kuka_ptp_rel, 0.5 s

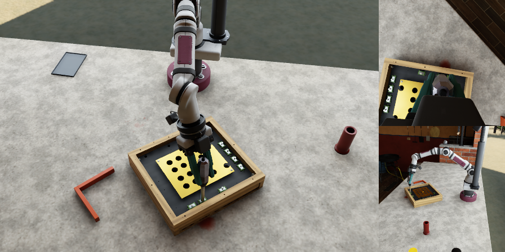R joints -7 49 60 -3 66 -62, 576 127 172, 24 25 -94, 70 -71 -1, 29. Camera 1135 170 966, -67 -10 -73, -15 99 0

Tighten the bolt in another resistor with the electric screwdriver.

PTP_REL {A1 0.01, A2 -0.40, A3 -0.72, A4 -0.61, A5 1.30, A6 -0.08}
GRIP(0.0)
